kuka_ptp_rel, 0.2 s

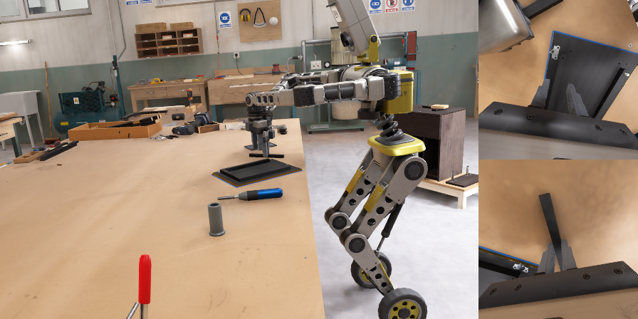R joints 88 40 -108 95 -93 71 84, 460 -189 16, 0 0 -100, -49 -87 0, 14. L joints 88 -5 -94 54 -90 85 -97, 512 -56 88, 0 0 -100, -42 91 0, 34. Torso joints 341. Base. Camera 696 1739 521, -5 -96 -26, -99 8 -8

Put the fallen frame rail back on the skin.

R: PTP_REL {A1 0.17, A2 0.05, A3 0.05, A4 0.14, A5 0.08, A6 0.15, A7 0.04}
R: GRIP(0.2)
